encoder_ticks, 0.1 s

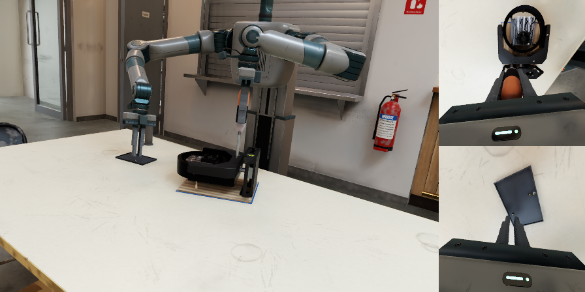R joints 78 35 -108 90 -108 54 173, 665 -181 39, 18 12 -98, -93 35 -13, 12. L joints 78 46 -71 97 -98 100 -8, 635 296 269, 1 -2 -100, -84 -55 0, 35. Torso joints 775. Base. Camera 1597 917 475, -78 -57 -26, -60 79 8
2931,2441,820,3067,819,2661,4013,12,2931,2574,1237,3155,938,3184,1960,35,775,0,0,2048

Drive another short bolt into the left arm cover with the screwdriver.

2924,2439,819,3060,816,2657,4014,12,2932,2574,1238,3155,939,3185,1961,25,776,0,0,2048
